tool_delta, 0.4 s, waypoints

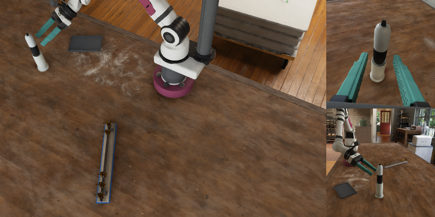R -501 939 960, -74 48 -47, -54 0 84, 46. Camera 1848, -1 84 55, 100 1 0

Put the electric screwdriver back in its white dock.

R507500460501500500500
